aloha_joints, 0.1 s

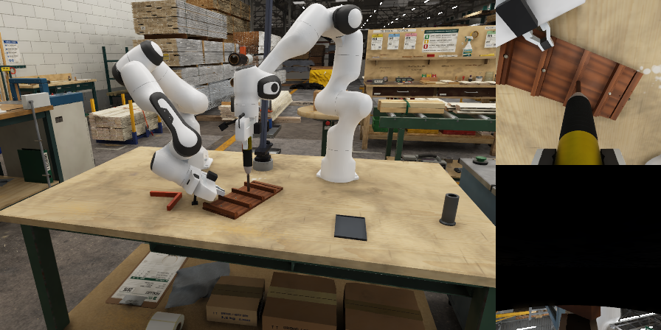R joints -29 46 49 135 49 34 32, 426 -69 40, -34 79 -51, -92 -40 -2, 0. L joints 33 -6 16 144 2 42 -43, 362 20 218, -1 1 -100, -100 0 1, 35. Camera 1548 340 538, -92 -25 -31, -25 97 -2
[0.570, -0.103, 0.277, 2.509, 0.043, 0.741, -0.758, 0.44, -0.512, 0.805, 0.856, 2.363, 0.862, 0.595, 0.558, 0.00]

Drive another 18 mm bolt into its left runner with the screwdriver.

[0.569, -0.097, 0.277, 2.520, 0.042, 0.719, -0.757, 0.34, -0.505, 0.821, 0.844, 2.355, 0.856, 0.600, 0.563, 0.00]
